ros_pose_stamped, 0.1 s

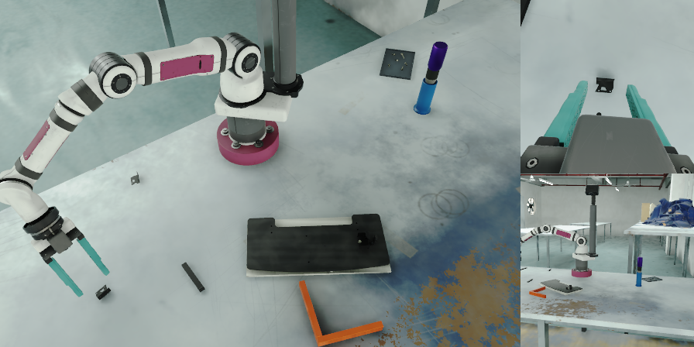R 490 -223 46, 27 45 -85, 86 -51 0, 53. Camera 812 264 857, -63 -18 -76, -21 98 -6
pose: {position: {x: 0.4897, y: -0.2230, z: 0.0462}, orientation: {x: -0.836, y: -0.474, z: -0.240, w: 0.136}}
gripper: {position: 0.0534}

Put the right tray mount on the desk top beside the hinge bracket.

pose: {position: {x: 0.4904, y: -0.2217, z: 0.0405}, orientation: {x: -0.835, y: -0.474, z: -0.244, w: 0.137}}
gripper: {position: 0.0464}
